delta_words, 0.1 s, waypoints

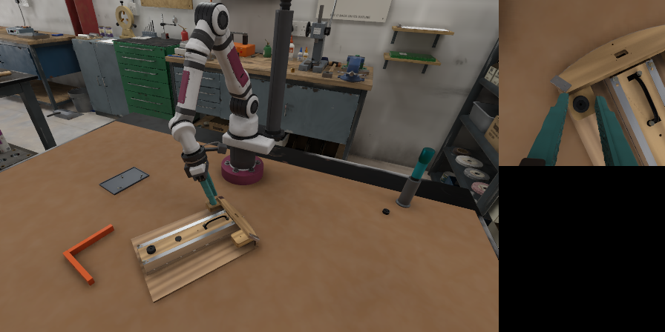R -93 526 614, 30 95 -1, 7 -3 -100, 33. Camera 599, 2 55 83, 100 -4 0

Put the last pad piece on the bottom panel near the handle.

R right 48 up 26 near 17 tipnear 3 ccw 10 tipright 1 close 2
